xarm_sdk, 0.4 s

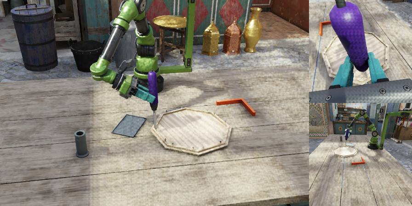R 390 -38 919, 21 86 -45, 97 -16 16, 33. Camera 1481 -205 1527, -86 14 -50, 16 99 1
arm.set_servo_cartesian([390.3, -38.1, 919.0, 160.3, -61.2, 98.3])
arm.set_gripper_position(302)

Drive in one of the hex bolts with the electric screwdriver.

arm.set_servo_cartesian([377.2, -44.1, 915.4, 147.4, -58.7, 121.7])
arm.set_gripper_position(4)
